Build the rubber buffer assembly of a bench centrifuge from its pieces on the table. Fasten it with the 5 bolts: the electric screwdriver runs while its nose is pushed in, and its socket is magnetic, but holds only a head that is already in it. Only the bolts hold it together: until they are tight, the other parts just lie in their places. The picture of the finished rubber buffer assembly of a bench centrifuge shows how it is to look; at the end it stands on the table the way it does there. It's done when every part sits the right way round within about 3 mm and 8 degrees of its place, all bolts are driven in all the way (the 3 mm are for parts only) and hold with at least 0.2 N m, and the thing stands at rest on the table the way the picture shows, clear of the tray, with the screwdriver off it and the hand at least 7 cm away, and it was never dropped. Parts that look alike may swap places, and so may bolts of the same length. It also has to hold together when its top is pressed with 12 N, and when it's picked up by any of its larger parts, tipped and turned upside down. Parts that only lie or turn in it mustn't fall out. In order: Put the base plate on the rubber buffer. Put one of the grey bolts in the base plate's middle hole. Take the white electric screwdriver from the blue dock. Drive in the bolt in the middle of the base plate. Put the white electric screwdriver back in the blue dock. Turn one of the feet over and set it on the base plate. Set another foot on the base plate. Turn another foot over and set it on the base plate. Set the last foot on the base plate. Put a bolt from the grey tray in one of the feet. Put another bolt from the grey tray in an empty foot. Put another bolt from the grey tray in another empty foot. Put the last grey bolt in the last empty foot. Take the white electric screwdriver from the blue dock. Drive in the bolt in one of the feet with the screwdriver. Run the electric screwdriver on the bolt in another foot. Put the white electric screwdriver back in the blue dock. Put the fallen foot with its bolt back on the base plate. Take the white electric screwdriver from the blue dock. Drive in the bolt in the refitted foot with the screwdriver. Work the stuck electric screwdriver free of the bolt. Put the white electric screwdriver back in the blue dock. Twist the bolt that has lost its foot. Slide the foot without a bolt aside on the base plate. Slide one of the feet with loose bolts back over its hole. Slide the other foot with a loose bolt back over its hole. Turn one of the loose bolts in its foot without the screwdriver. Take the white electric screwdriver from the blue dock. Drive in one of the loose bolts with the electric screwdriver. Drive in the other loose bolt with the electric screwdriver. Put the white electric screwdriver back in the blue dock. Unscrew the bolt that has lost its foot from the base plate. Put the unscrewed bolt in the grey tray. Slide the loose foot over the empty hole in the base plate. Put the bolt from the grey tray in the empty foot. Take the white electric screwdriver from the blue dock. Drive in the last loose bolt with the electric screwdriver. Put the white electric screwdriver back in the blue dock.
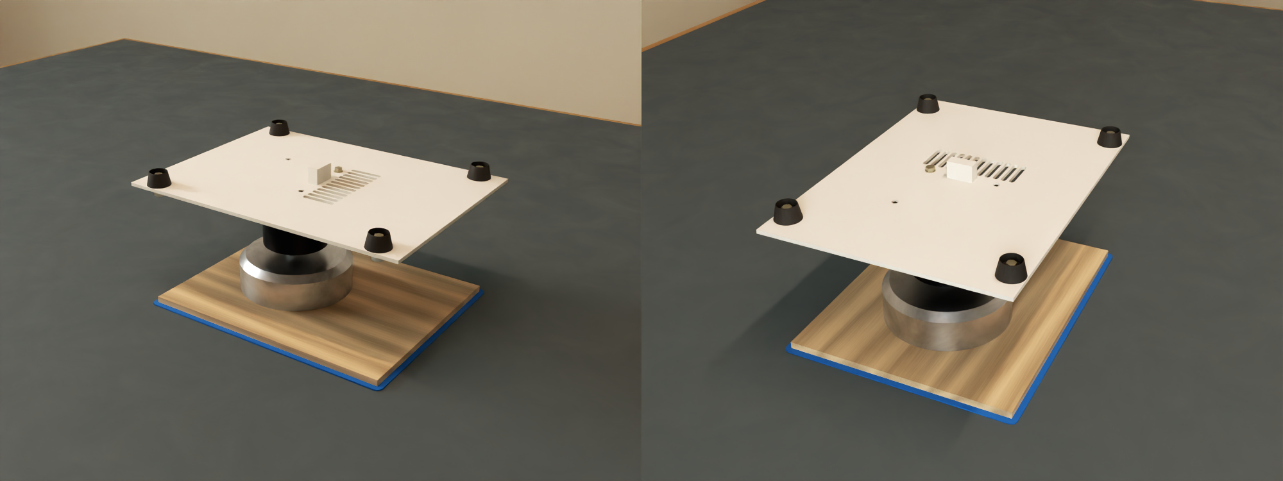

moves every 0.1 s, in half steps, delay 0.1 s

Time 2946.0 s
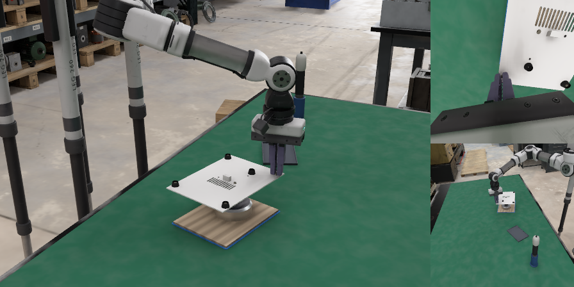C524 R531644530501600500405501531004e446557540

hold
R500500500500498500500
hold
R499500502
hold
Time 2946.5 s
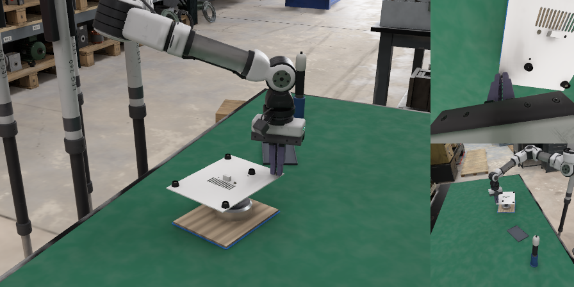C524 R531644530501600500405501531004e446557540

hold
R499500502500498500500
hold
hold
R500500503
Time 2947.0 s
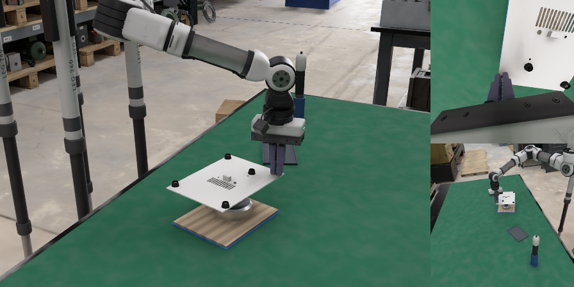C524 R531644530501600500405501530004e446557540

hold
R502500501500498500500
hold
R500498500
R500498500500498500500
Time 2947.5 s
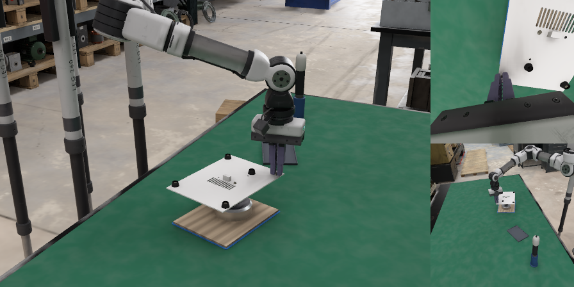C524 R531644530501600500405501530004e446557540

hold
hold
hold
R500498500500498500500
hold
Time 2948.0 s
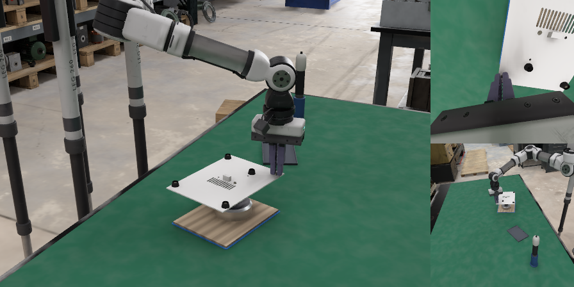C524 R531644530501600500404501529004e446557540

hold
hold
hold
R500498500500498500500
hold
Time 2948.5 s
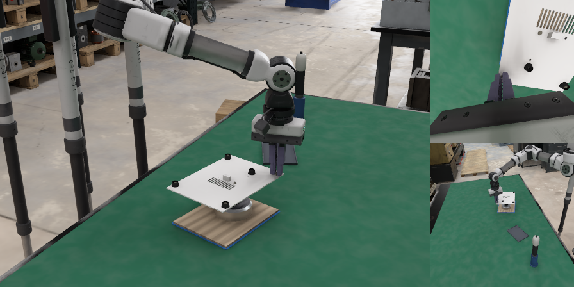C524 R531644530501600500404501529004e446557540

hold
hold
hold
R500498500500498500500
hold
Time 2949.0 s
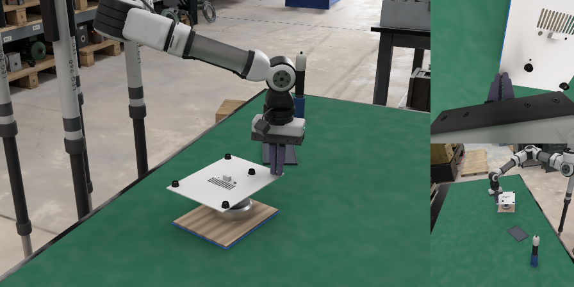C524 R531644530501600500404500528004e446557540

hold
hold
hold
R500500500500498500500
R500498500
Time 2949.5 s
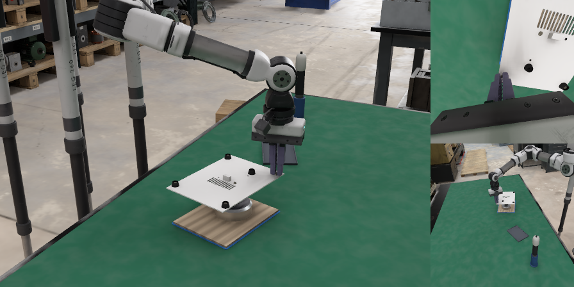C524 R531644530500600500404500527004e446557540

hold
hold
hold
R502498501498498499500
hold
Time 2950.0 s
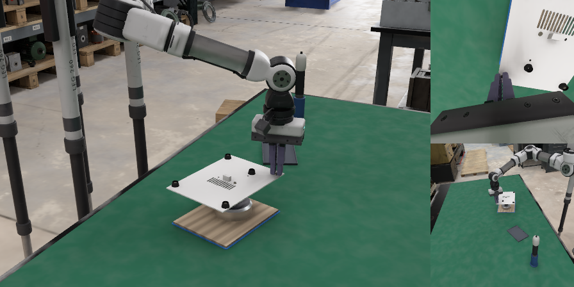C524 R531644530500600500404500527004e446557540

hold
R500498500500498500500
hold
hold
hold
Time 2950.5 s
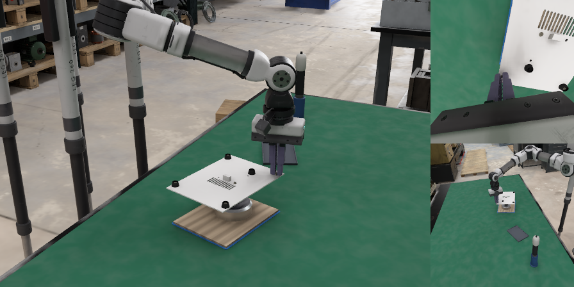C524 R531644530501600500403501526004e446557540

hold
hold
hold
hold
hold
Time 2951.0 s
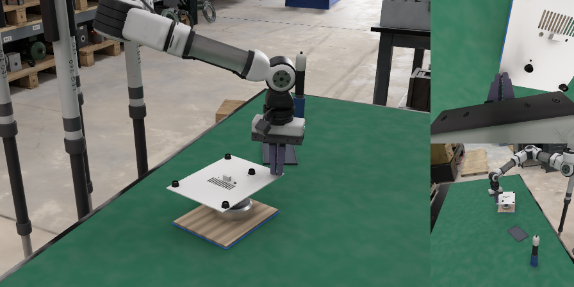C524 R531644530501600500403501526004e446557540

hold
hold
R500498500500498500500
hold
hold
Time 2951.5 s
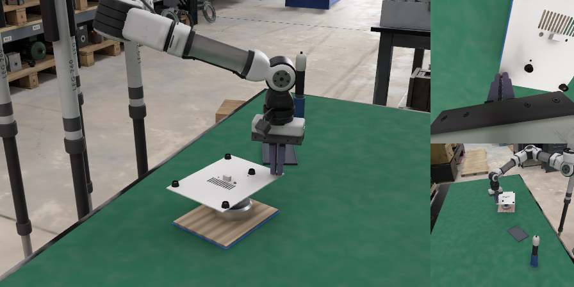C524 R531644530501600500403501525004e446557540

hold
R499498502
R499498502500498500500
hold
hold
